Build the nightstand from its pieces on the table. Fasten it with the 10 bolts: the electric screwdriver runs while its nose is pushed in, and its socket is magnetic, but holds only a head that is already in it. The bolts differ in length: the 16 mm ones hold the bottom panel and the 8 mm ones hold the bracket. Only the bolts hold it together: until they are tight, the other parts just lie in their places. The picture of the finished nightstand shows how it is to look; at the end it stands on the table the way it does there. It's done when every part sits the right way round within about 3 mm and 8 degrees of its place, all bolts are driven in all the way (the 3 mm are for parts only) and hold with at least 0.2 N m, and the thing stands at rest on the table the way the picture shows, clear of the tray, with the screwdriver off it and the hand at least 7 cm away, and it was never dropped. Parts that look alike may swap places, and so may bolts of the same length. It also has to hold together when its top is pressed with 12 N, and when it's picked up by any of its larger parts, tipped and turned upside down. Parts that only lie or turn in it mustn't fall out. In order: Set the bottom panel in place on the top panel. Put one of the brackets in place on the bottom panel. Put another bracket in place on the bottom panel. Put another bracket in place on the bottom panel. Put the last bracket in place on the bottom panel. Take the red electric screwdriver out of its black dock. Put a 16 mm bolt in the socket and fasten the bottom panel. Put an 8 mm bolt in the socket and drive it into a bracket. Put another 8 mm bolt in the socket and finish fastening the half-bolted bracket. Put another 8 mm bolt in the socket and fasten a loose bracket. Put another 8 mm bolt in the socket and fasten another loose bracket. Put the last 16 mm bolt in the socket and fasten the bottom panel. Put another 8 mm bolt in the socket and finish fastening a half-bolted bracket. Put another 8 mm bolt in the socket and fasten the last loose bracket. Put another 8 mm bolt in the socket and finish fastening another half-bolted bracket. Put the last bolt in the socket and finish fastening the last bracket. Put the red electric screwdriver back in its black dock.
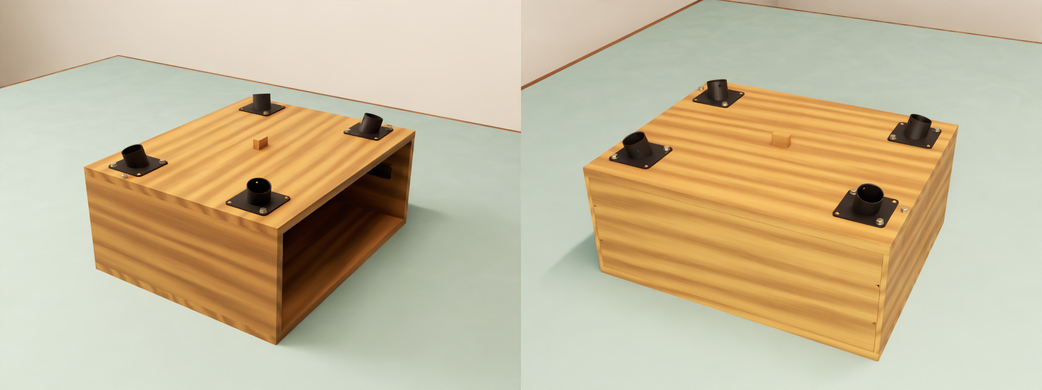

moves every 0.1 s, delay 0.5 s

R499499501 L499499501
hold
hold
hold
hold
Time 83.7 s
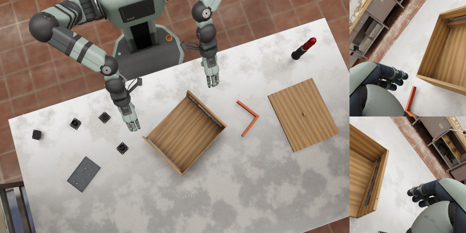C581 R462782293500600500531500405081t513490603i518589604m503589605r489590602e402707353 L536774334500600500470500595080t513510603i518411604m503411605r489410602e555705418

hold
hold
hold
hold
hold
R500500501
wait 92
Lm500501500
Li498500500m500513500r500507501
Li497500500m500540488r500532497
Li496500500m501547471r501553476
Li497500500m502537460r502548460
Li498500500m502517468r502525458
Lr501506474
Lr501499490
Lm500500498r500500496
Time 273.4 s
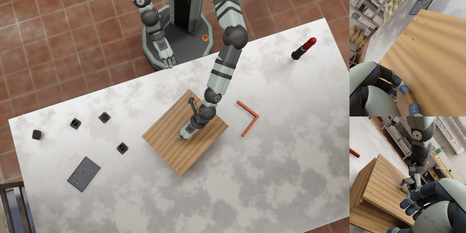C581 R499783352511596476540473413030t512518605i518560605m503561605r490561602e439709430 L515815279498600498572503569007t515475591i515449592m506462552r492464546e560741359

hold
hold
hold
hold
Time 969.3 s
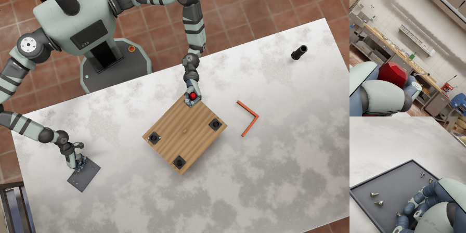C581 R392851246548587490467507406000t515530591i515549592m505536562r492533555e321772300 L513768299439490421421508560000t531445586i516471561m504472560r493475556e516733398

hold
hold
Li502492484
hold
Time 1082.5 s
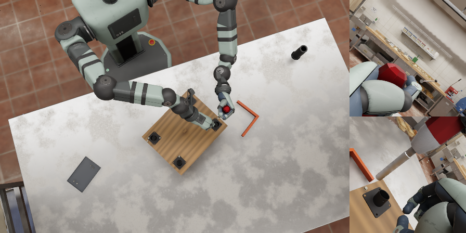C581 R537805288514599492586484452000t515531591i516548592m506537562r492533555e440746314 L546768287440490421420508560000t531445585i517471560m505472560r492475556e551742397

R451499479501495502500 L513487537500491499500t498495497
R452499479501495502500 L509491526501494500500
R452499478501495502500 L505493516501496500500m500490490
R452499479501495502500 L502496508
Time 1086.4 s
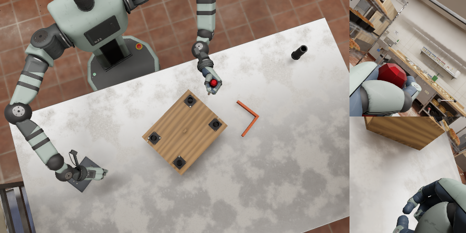C581 R414830236500600500599500487000t515531591i516548592m506537562r492533555e355756293 L532759307462491408408509538000t530445585i516471560m505472560r493475556e529733418

B495481500
hold
hold
hold
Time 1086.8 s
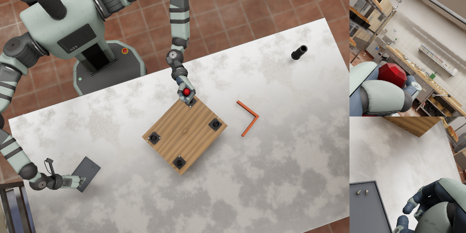C581 R389830228501600500599500487000t515531591i516548592m506537562r492533555e331756285 L507758299462491408408509538000t531445585i516471560m505472560r493475556e505733410

hold
hold
Lm500490489
hold
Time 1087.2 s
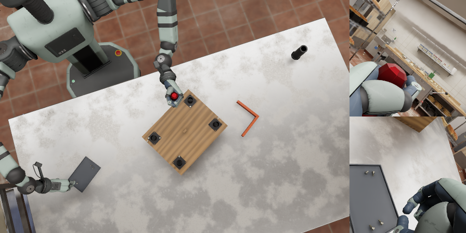C581 R380830225500600500599500487000t515531591i516548592m506537562r492533555e322756282 L498758296462491408408509537000t531445585i516471560m504472560r492475556e496734407

hold
hold
hold
Lm501490489
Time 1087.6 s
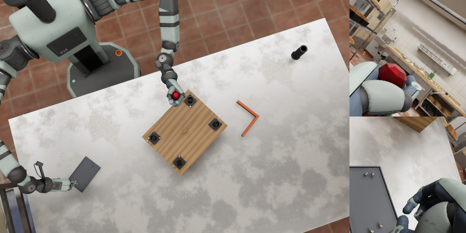C581 R381830225500600500599500487000t515531591i516548592m506537562r492533555e322756282 L499759296462491408408509538000t531445585i516471560m504472560r492475556e496733408

hold
hold
hold
Lt498495498
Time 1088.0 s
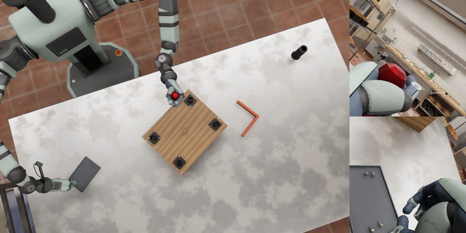C581 R381830225500600500599500487000t515531591i516548592m506537562r492533555e322756282 L499759296462491408408509538000t531445585i516471560m504472560r492475556e496733408

hold
R499501501
R499505501
R498511502 Lm500490490
R498516502
R498519502 Lt497495496
R498516501
R499511501 Lm499490489
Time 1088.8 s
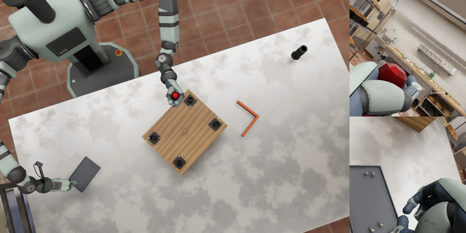C581 R381830225500600500599500487000t515531591i516548592m506537562r492533555e322756282 L499759296462491408408509537000t531446586i516471560m505472560r492475556e496733408

R499505502
hold
hold
hold
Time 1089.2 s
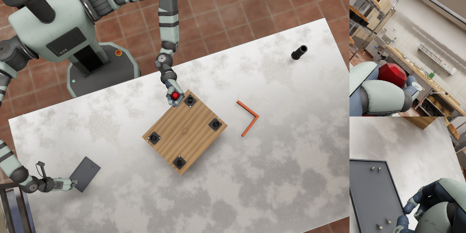C581 R380837225500600500599500487000t515531591i516548592m506537562r492533555e322759282 L499759296462491408408509537000t531446586i516471560m505472560r492475556e496733408

hold
hold
hold
hold
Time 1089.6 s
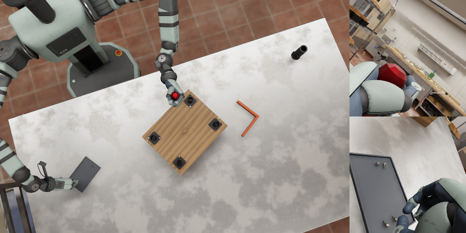C581 R380840225500600500599500487000t515531591i516548592m506537562r492533555e323761281 L499759296462491408408509538000t530445585i516471560m504472560r492475556e496733408

Lm500490490
Li501491485
hold
Lm501490489
hold
hold
Lr499490487
hold
hold
Lt499495498i502491485
hold
hold
Lm500490489
hold
hold
Lt498495496
hold
Lm499490490
Lr500490487
hold
hold
hold
hold
Lm500490489
hold
Lt498496498
hold
hold
hold
Lm501490489
hold
Lr499490488
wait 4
Lm500490490
hold
hold
R500500501500501500500
R500503501500503501500 Lm499490489
R500507501500506502500
R500512501500510502500
R499515501501512502500
R499516501501511502500
R500514501500508502500
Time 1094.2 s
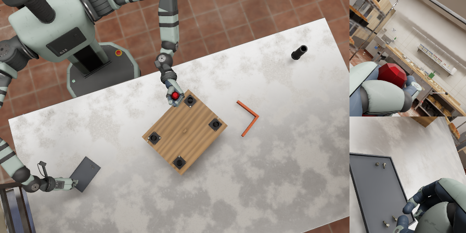C581 R380840225500600500599500486000t515531591i516548592m506537562r492533555e323761281 L499759296462491408408509538000t530445585i516471560m505472560r493475556e496733408

R500510501
R500507501500502501500 Lr499490487
R499505501500501500500 Lm500490489
R500503501
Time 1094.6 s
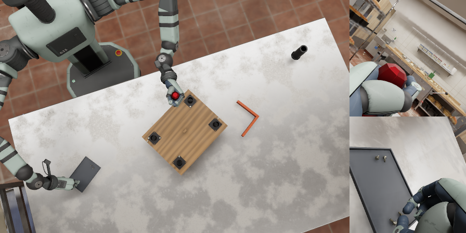C581 R380845225497600501596503474000t515531591i516548592m506537562r492533555e323763281 L499759296462491408408509537000t530445585i516471560m504472560r493475556e496733408

hold
R500500501 Lm501490490
Ri499500500
hold
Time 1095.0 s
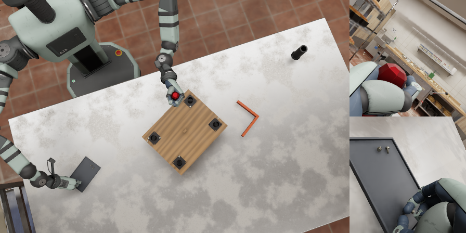C581 R380850225495600502594505466000t515531591i516548592m506537562r492533555e324765281 L499759296462491408408509537000t530445585i516471560m504472560r493475556e496733408

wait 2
Lt498495497
hold
Ri500501501 Lm500490489
hold
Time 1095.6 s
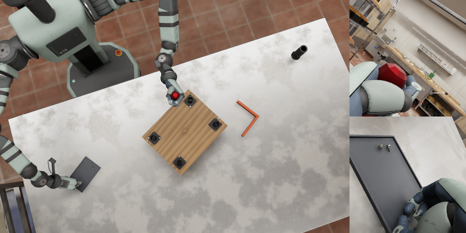C581 R380851225496600502594505466000t515531591i515548591m506537562r492533555e324766281 L499759296462491408408509537000t530445585i516471560m505472560r492475556e496733408

hold
Ri499501501
Rt500501500
Rt500504500i500496501 Lm499490489
Rt500505500i501495500
hold
Rt500500499i500499499
Rt500503498i500497498m500500498r500501499
Rm500500497r500500498
Rr500500497
Rm500500497 Lm500490490
Rm500500497r500500498
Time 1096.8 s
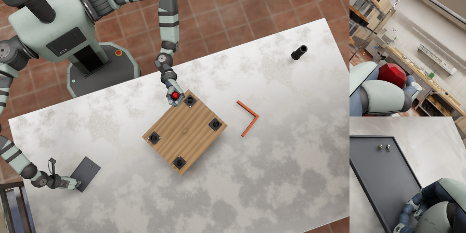C581 R380851225496600502594505466000t515534591i516545592m506537562r492533555e324766281 L499759296462491408408509537000t530445585i516471560m504472560r492475556e496733407

Rr500500498
Rm500500497
Rr500501498 Lm501490489
hold
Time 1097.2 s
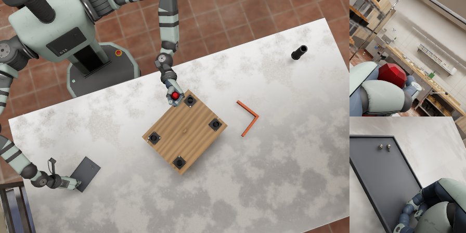C581 R380851225496600502594505466000t515534591i516545591m506537560r492534553e324766281 L499759296462491408408509538000t530445585i516471560m504472560r492475556e496733407

hold
hold
hold
hold
R499499501
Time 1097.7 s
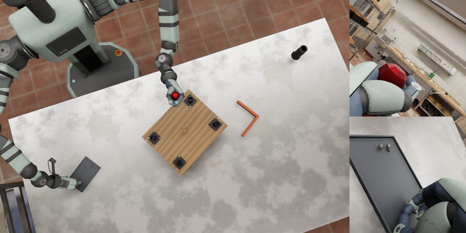C581 R380851225496600502594505466000t515534591i516545592m506537556r492534550e324766281 L499759296462491408408509537000t530445585i516471560m505472560r492475556e496733408

R499498501
R500495501
R501491501 Lm500490489
R501489502500499500500
R502487504500496500500
R503488506500493499500 Lm499490490
R505490509500489499500
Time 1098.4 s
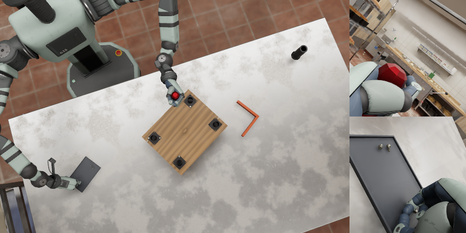C581 R380851225495600502594505466000t515534591i516545592m506537555r492535550e324766281 L499759296462491408408509538000t530445585i516471560m505472560r492475556e496733408

R507493512500486499500
R509496514500484499500
R510498515500482498500
R510499515500481498500
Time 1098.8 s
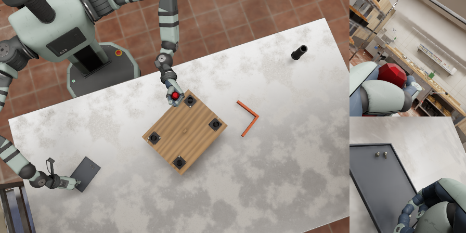C581 R381847226495600502595505470000t515534591i516545592m506537555r492535550e323763281 L499759296462491408408509538000t530445585i516471560m505472560r492475556e496733408

R510500515500482498500 Lm500490489
R510501514500483499500
R509502514500484499500
R507505512500486499500
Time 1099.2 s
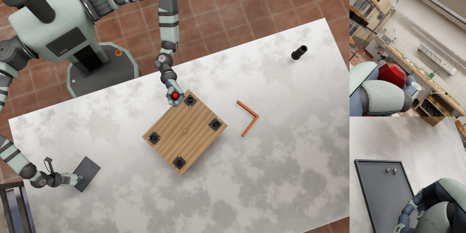C581 R384845231497600501600503491000t515534591i516545592m506537555r492535550e325761281 L499759296462491408408509537000t530445585i516471560m504472560r492475556e496733408

R505508509500490499500
R503510505500494499500 Lm501490489
R501510503500497499500
R500507502
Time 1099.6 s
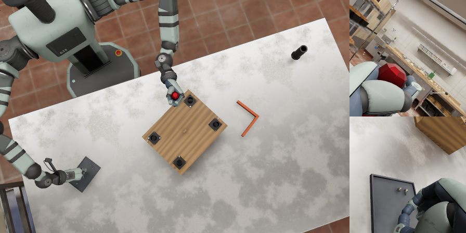C581 R389845237499600501598501517000t515534591i516545592m506537555r492535550e329761280 L499759296462491408408509537000t530445585i516471560m504472560r492475556e496733408

R500505501
hold
R500501501
hold
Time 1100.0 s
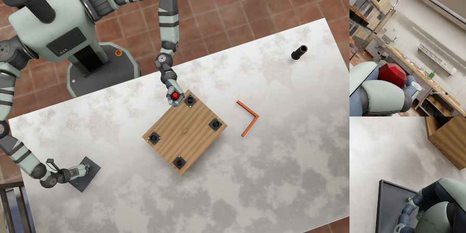C581 R391849239500600501595500530000t515534591i516545592m506537555r492535550e334763279 L499759296462491408408509537000t530445585i516471560m505472560r492475556e496733408

hold
Lm500490490r500490488
hold
hold
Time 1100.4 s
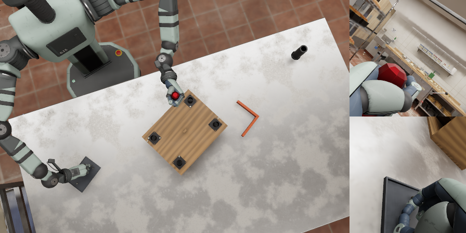C581 R392851239501600501595499531000t515534591i516545592m506537555r492535550e335765279 L499759296462491408408509538000t530445585i516471560m505472560r492475556e496733408

hold
Lm499490489
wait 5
Lr499490487
hold
hold
Rt500502498i500498499 Lm500490489
Rt500501500i500499500
Rt500499500i500501500
hold
Rt500498500i500502500 Lm501490490
R499499501t500496500i499504500m500500502r500500502
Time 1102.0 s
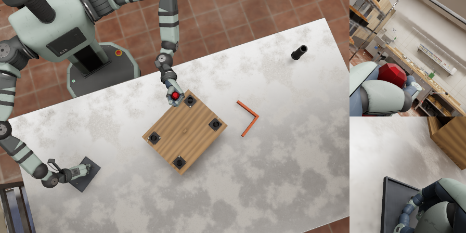C581 R392851239501600501595499531000t515534591i516545592m506537555r492535550e335765279 L499759296462491408408509538000t530445585i516471560m504472560r493475556e496733408

Rt500496500i499505500m500499504r500499504
Rm500500505r500499504
Rt500498500m499500504r500500503
Rm499500503r500500502
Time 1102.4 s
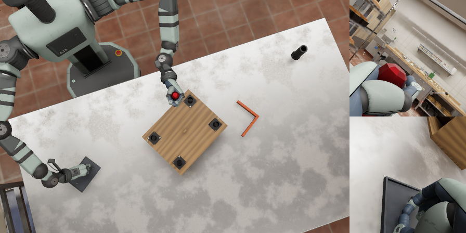C581 R392851240501600501595499531000t515533591i516545592m506537555r492535550e335765279 L499759296462491408408509537000t530445585i516471560m504472560r493475556e496733408

hold
Lm500490489
Rm500500501
Rr500500501
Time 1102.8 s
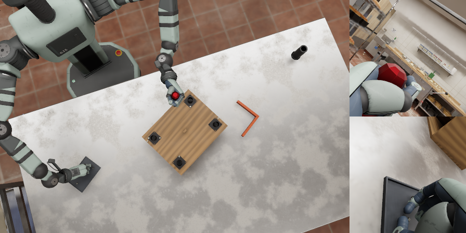C581 R391851240501600501595499531001t515529591i515550592m506536559r492534553e335765279 L499759296462491408408509537000t530445585i516471560m505472560r493475556e496733408

hold
hold
Lm499490489
Lr499490488
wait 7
Lm501490490
hold
hold
hold
hold
hold
Lm500490489
hold
hold
hold
hold
Lr499490487
hold
Lm499490489
hold
Lt497495497
hold
hold
hold
hold
Lm500490489
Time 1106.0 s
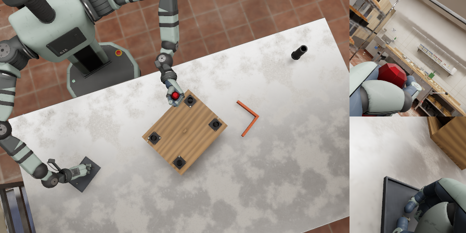C581 R391851239501600501595499531003t514528591i515551592m505536562r492534556e335765279 L499759296462491408408509538000t530445585i516471560m504472560r492475556e496733408

R499498501
R499495501t500502500i500497500
R499490501500500501500t500502499i500497499m500500499r500500499
R500483502501502502500t501503498i501497498m500500498r500500497e499493500 Lt498495497m501490489
R500476502503507504500t500503498i500497498m500500497
R499472502506513507500i500498499m500500497
R499474502509519510500t500502500m500500497r500500498
R500479502511523513500i500499500r500500498
R500487501512525514500m500500498r500500498
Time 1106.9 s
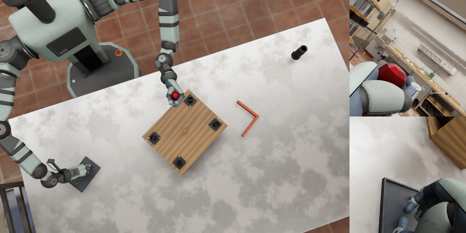C581 R391849239500600501595500531001t515529590i515549592m505536562r492534556e334764279 L499759296462491408408509538000t530445585i516471560m504472560r492475556e496733408

R500494501513527515500t500498502i500502502m500500502r500500504
R499498501512528515500
R499499501511528515500 Lt499495497
R499500501509528514500t500499500m500500502 Lm500490490
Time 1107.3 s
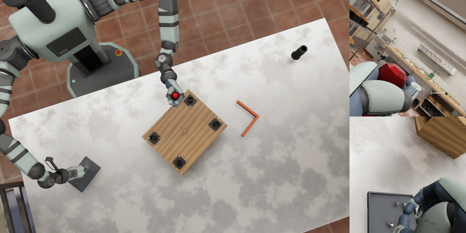C581 R391839240491599510599507513000t515532589i516547590m505536558r492534553e333757280 L499758296462491408408509538000t530445585i516471560m505472560r492475556e496733408

R498500502507529513500m500500503
R498500503504530513500
R497500503501530514500
R497500503500531514500e511503500
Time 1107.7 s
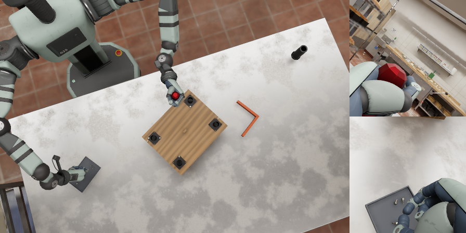C581 R391836241479592534593529478000t515532590i516548592m505536559r492534554e340755280 L499759296462491408408509537000t530445585i516471560m505472560r492475556e496733408

R498499503500531514500 Le500500497
R497500503499531513500 Lm499490489
R497499503497531512500
R497496504494531510500
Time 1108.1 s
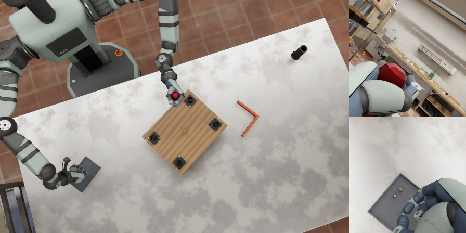C581 R391836242481583553568550447000t515531590i516549592m505536562r492534556e345755280 L499759296462491408408509537000t531445585i516471560m505472560r492475556e496733408

R496499505491531509500e501491502
R497499505488531508500 Lr500490488
R498498505486531507500e506486503
R498498506486531507500e513483505
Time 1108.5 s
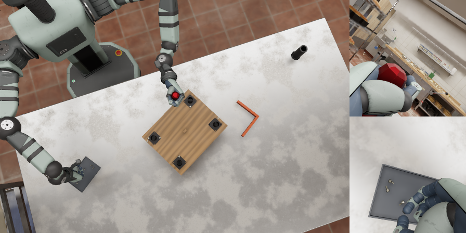C581 R390836243489580559532560426000t515531590i516549592m505536562r492534556e349756280 L499759296462491408408509537000t531445585i516471560m505472560r492475556e496734408

R498499506485531506500e519483507
R497499506483530504500e520485508 Lm500490490
R497498506481528501500e517487507
R497499507479526498500e517489507
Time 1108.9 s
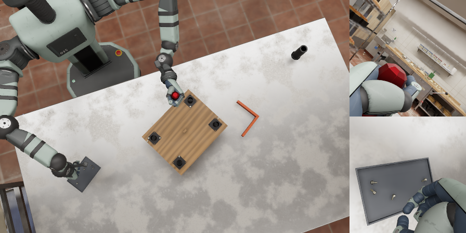C581 R390836244505586551480550416000t515531590i516549592m505536562r492534556e348753281 L499759296462491408408509537000t531445585i516471560m504472560r492475556e496734408

R497501507478525496500e520493508 Lt498495497m501490489
R498504507477524496500e526499508
R498507507476523496500e534504510
R499513507478521496500e539510512
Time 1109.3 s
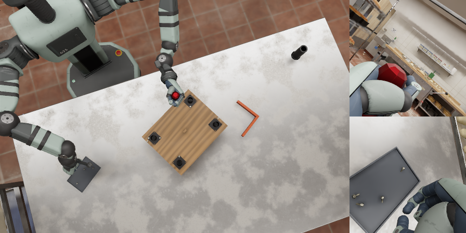C581 R389835245514596525440529425000t515531590i516549592m505536562r492534556e354745283 L499759296462491408408509537000t531445585i516471560m504472560r493475556e496733408

R499515506483517496500e536516511
R499514504488512497500 Lr499490487
R498510502493507498500
R498505501497503499500
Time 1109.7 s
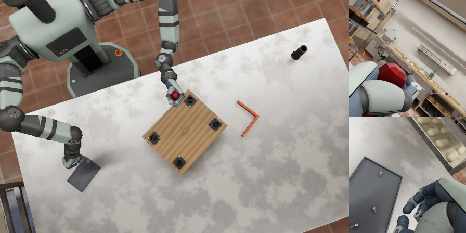C581 R389836246520597487417510446000t515531590i516549592m505536562r492534556e361741287 L499759296462491408408509537000t531445585i516471560m505472560r493475556e496733408

R498501501499501500500 Lm500490489
hold
hold
hold
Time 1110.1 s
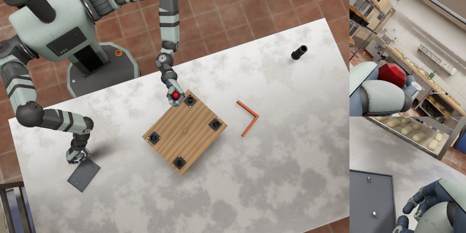C581 R389842248518589458406503466000t515531590i516549592m505536562r492534556e375746291 L500759296462491408408509537000t531445585i516471560m505472560r493475556e496733407

Lm499490490
hold
Lt497495497
hold
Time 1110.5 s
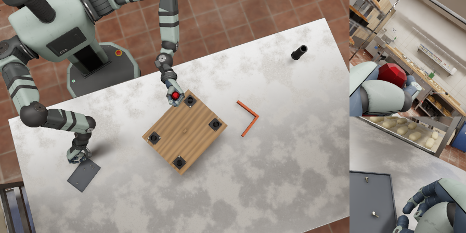C581 R389843248517587455405502469000t515531590i516549592m505536562r492534556e376748291 L499759296462491408408509538000t531445585i516471560m505472560r493475556e496733407

hold
hold
Lm500490489
hold
hold
hold
hold
hold
Lt498495497m501490489
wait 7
Lm500490489
Lt499495497r499490487
hold
hold
hold
Lm499490490
hold
hold
hold
hold
hold
hold
Lm500490489
hold
Lr499490488
Lt498495497
hold
Lm501490489
hold
hold
R499500499
R500502496
R501505492
R503508487500499500500
R504510485
R504511486
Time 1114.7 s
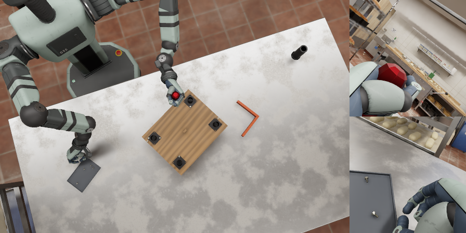C581 R389843248517588455405502469000t515531590i516549592m505536562r492534556e376748291 L499759296462491408408509537000t531445585i516471560m505472560r492475556e496733407

R503510490500499499500 Lm500490489
R501508495 Lt497495497
R499506498
R498505500
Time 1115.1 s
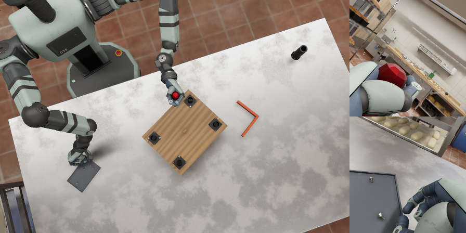C581 R389845245517588455405502469000t515531590i516549592m505536562r492534556e377751291 L499759296462491408408509537000t531445585i516471560m505472560r492475556e496733407

R498503500 Lm499490490
R499501500
hold
hold
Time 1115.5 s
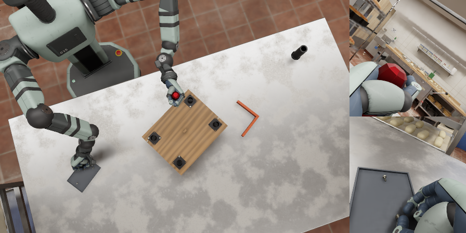C581 R391850240518588455405503467000t515531590i516549592m505536562r492534556e378756290 L499759296462491408408509537000t531445585i516471560m505472560r492475556e496733408

hold
hold
Lm500490489
Ri499499499
